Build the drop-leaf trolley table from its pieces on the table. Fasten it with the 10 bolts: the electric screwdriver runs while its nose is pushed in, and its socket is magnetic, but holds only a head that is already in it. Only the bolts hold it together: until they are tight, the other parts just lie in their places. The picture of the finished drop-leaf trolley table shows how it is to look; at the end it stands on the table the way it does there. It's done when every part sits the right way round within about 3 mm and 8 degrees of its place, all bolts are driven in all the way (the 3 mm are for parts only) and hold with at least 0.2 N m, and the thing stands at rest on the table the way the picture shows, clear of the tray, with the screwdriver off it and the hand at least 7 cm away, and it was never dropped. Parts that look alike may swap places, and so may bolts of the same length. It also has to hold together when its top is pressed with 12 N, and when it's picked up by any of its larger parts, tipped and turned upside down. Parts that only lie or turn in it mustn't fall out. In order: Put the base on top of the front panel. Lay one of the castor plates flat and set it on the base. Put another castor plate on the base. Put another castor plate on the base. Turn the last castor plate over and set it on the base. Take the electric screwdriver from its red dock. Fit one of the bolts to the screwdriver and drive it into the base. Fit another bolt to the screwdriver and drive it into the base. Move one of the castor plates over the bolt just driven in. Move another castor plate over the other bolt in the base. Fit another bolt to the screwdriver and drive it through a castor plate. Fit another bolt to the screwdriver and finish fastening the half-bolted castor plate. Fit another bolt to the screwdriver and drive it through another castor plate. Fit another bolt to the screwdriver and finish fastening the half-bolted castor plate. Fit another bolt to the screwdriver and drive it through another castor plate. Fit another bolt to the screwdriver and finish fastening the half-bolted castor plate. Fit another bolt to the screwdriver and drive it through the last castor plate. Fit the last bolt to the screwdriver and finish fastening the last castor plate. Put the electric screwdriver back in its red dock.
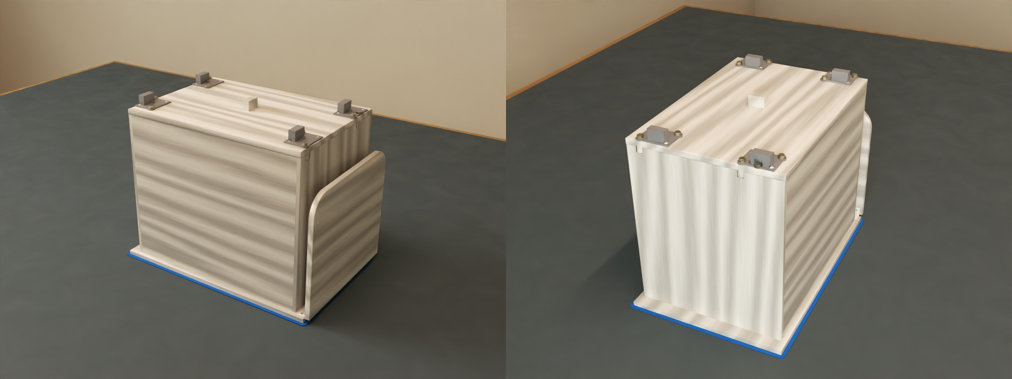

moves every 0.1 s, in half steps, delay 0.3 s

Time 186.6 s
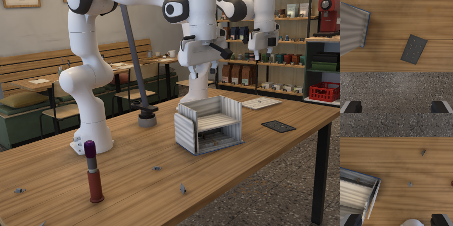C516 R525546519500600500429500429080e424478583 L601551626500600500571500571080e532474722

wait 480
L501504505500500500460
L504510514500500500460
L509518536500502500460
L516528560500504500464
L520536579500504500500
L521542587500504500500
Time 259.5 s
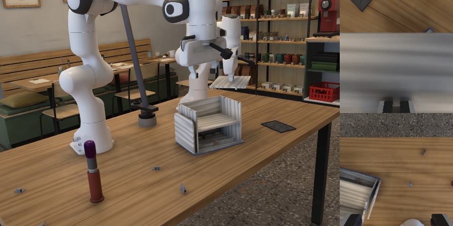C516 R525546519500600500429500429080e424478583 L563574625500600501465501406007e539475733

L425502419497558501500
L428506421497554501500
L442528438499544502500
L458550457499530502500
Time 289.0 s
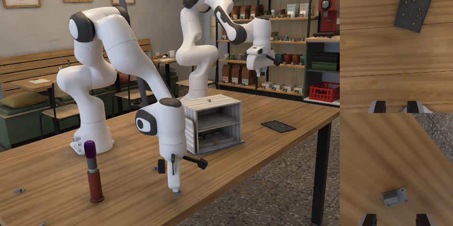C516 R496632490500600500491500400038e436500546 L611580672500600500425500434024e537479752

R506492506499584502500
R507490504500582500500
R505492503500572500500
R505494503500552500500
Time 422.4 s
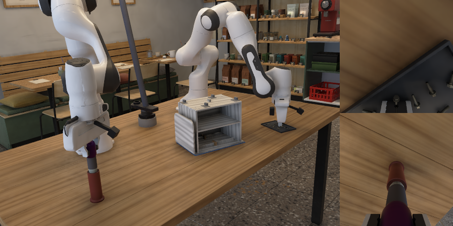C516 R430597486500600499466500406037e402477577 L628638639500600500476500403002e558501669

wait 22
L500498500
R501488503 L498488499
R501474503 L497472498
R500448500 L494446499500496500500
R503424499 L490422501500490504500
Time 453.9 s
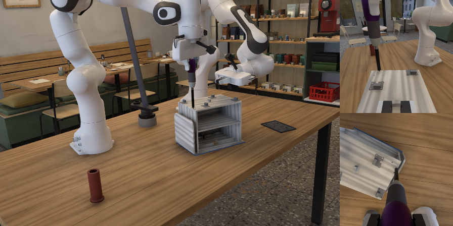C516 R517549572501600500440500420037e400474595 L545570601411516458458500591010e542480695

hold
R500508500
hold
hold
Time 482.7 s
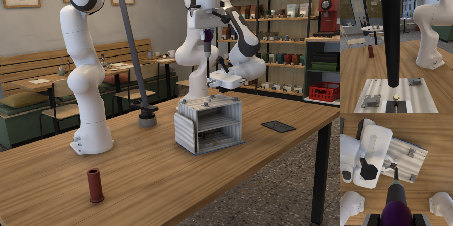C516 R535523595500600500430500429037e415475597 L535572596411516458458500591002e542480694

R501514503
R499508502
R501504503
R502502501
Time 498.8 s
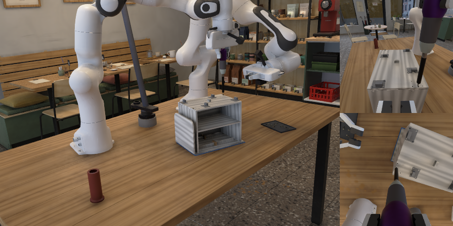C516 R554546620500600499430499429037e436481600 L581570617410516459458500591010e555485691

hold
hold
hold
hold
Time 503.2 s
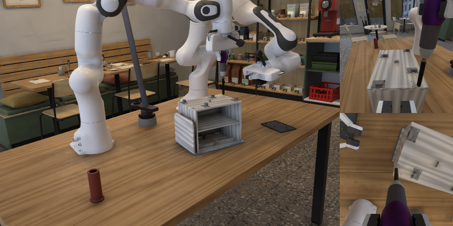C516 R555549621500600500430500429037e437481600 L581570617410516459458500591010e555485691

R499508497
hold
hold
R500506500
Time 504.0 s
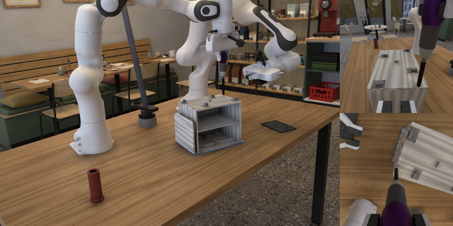C516 R555549620500600500430500429037e437481600 L581570617410516459458500591010e555485691

hold
hold
hold
R500508500
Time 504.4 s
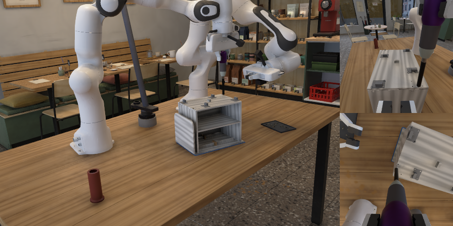C516 R555549620500600500430500429037e437481600 L581570617410516459458500591010e555485691

hold
hold
R498508499
hold
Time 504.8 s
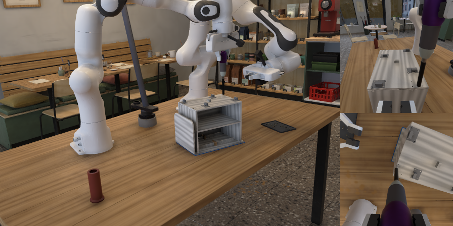C516 R555549620500600500430500429037e437481600 L581570617410516459458500591010e555485691

R498506499
R498506499
hold
hold
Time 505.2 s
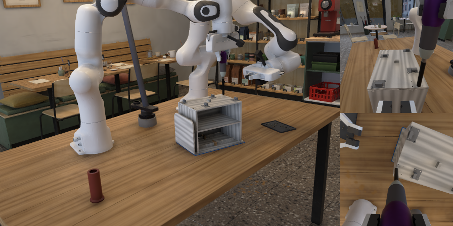C516 R555549620501600500430500429037e437481600 L581570617410516459458500591010e555485691

hold
hold
hold
hold
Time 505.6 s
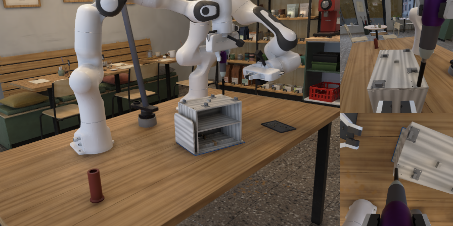C516 R554549620501600500430500429037e436481600 L581570617410516459458500591010e555485691

hold
R498504499
R499502497
R499498497
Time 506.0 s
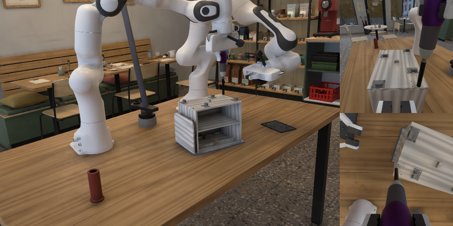C516 R554549620501600500430500429037e436481600 L581570617410516459458500591010e555485691

R501496498
R500494500
R500492500
R499490502
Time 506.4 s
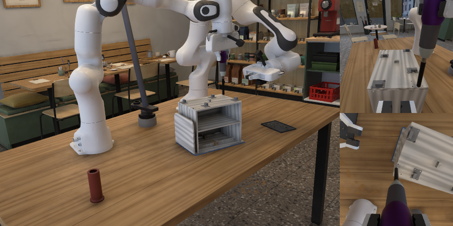C516 R554549620501600500430500429037e436481600 L581570617410516459458500591010e555485691

R498492503
hold
R498500496
R500500493
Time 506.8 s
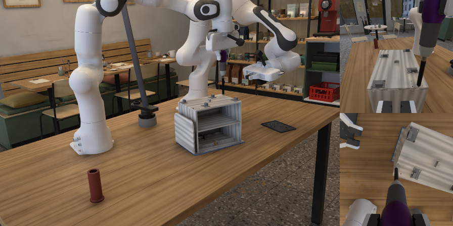C516 R554548620500600500430500429037e436481600 L581570617410516459458500591010e555485691

R505500491
R508500498
R508500502
R505500508
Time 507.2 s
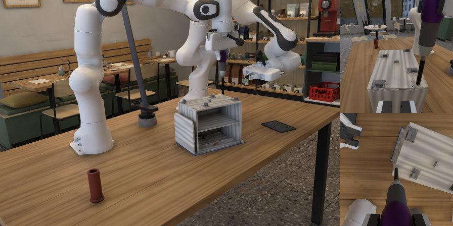C516 R554548620500600500430500429037e436481600 L581570617410516459458500591010e555485691

R501500510
R496500507
R489500503
R489500498
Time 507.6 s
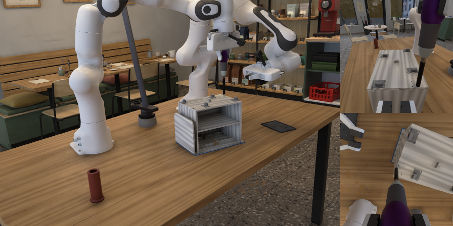C516 R556548620500600499430500429037e438481600 L581570617410516459458500591010e555485691

R492500493
R498500492
R503502495
R506502501
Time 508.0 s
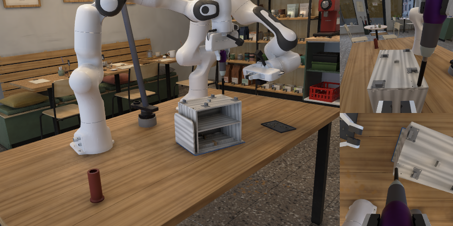C516 R554548621501600499430500429037e436481600 L581570617410516459458500591010e555485691

R504502505
R501506505
R501508503
R500510500
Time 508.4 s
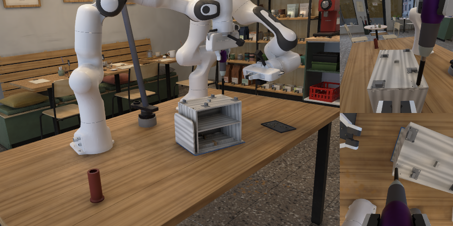C516 R554548620500600499430499429037e437481600 L581570617410516459458500591010e555485691

R498510499
hold
hold
hold
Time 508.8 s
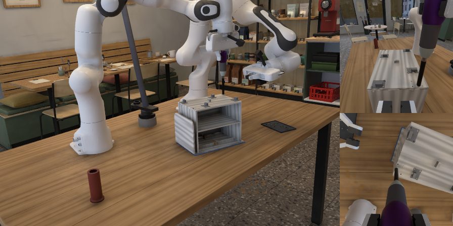C516 R555549621500600499430500429037e437481600 L581570617410516459458500591010e555485691

R500506500
hold
hold
hold
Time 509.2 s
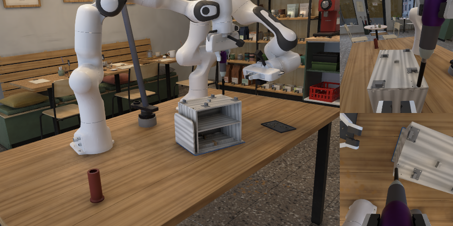C516 R554549621501600500430500429037e437481600 L581570617410516459458500591010e555485691

hold
hold
R500504500
hold
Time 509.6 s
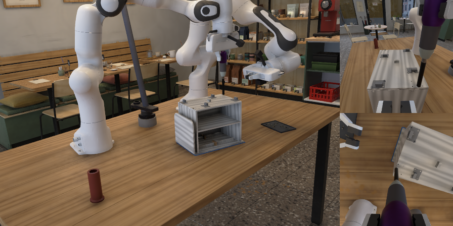C516 R555549621500600500430500429037e437481600 L581570617410516459458500591010e555485691

R500506500
hold
hold
hold
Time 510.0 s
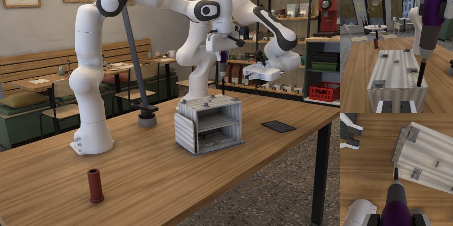C516 R555549621500600500430500429037e437481600 L581570617410516459458500591010e555485691

R500506500
hold
hold
hold
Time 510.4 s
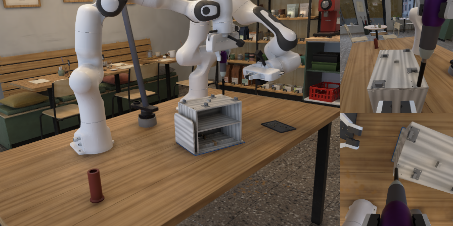C516 R555549621500600500430500429037e437481600 L581570617410516459458500591010e555485691

hold
R500506500
hold
hold
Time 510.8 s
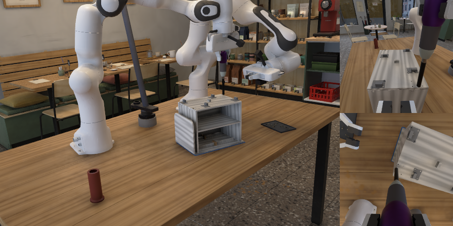C516 R555549621500600499430500429037e437481600 L581570617410516459458500591010e555485691

hold
hold
hold
R498506499
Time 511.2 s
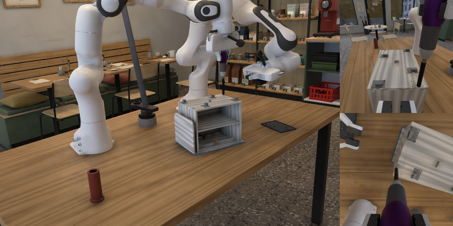C516 R555549621500600499430500429037e437481600 L581570617410516459458500591010e555485691

hold
hold
hold
hold
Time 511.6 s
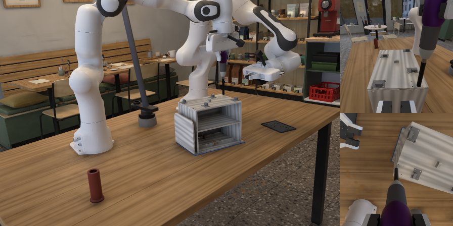C516 R555549621500600500430500429037e437481600 L581570617410516459458500591010e555485691

hold
hold
hold
hold
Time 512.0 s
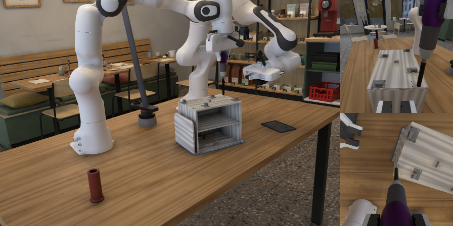C516 R555549621500600500430500429037e437481600 L581570617410516459458500591010e555485691

R500504500
R500502500
R501498498
R499496497
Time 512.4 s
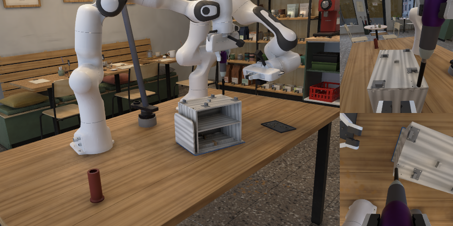C516 R555549621500600500430500429037e437481600 L581570617410516459458500591010e555485691

R499494497
R498492499
R498492499
R496492495
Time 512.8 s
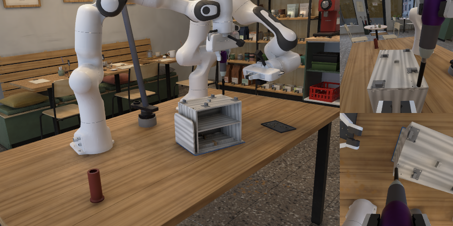C516 R555549620500600500430500429037e437481600 L581570617410516459458500591010e555485691

R500496496
R506500497
R508500502
R507498509
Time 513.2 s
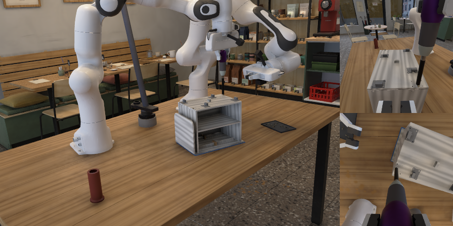C516 R554548620500600499430500429037e436481600 L581570617410516459458500591010e555485691

R500500512
R495502509
R492500502
R489500498
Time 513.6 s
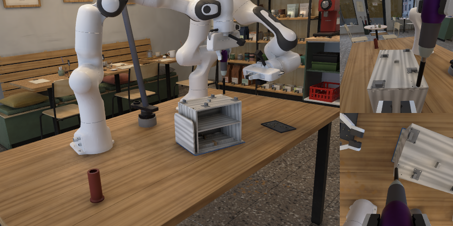C516 R555548621500600500430500429037e438481600 L581570617410516459458500591010e555485691

R493500491
R500500488
R506500490
R510500494
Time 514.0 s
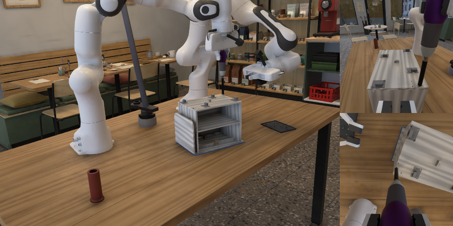C516 R554548621500600499430500429037e436481600 L581570617410516459458500591010e555485691

R509500501
R505500508
R499502509
R495502504
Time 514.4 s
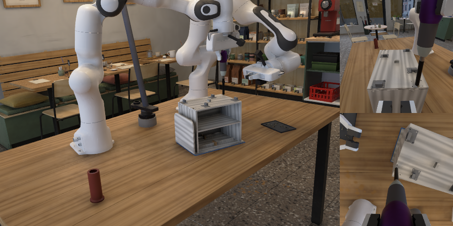C516 R555548619500600500430500429037e437481600 L581570617410516459458500591010e555485691

R496504500
R498506499
R500508500
R500510500
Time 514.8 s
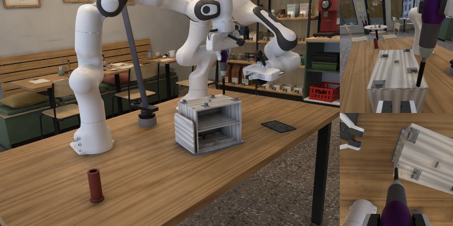C516 R555548620501600499430500429037e437481600 L581570617410516459458500591010e555485691

hold
R497508501
hold
R499508502
